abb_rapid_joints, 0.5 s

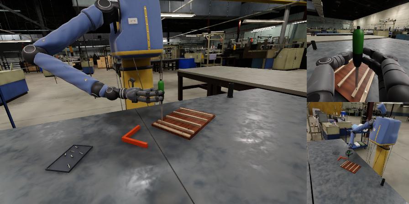R joints 36 55 -86 109 20 15 140, 666 -53 177, 49 87 -2, 87 -49 -3, 23, tips 0 -24 176, 15 21 178, -15 22 177. Torso joints 846. Base. Camera 1343 -292 374, -91 27 -31, 30 95 -6
MoveAbsJ [36.4,54.6,-85.7,108.8,19.7,14.7,140.1], vmax, fine, tool0;
g_MoveTo 22.9;
Set_thumb [0.0,-23.9,176.0];
Set_index [15.2,21.1,177.5];
Set_middle [-15.2,22.0,177.4];
Set_torso [846.2];
Set_base [0.0,0.0,0.0];

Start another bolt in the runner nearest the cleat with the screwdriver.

MoveAbsJ [36.9,54.4,-86.5,108.5,20.3,14.7,140.2], vmax, fine, tool0;
g_MoveTo 8.4;
Set_thumb [0.0,-0.4,166.6];
Set_index [15.2,1.1,169.5];
Set_middle [-15.2,3.2,170.4];
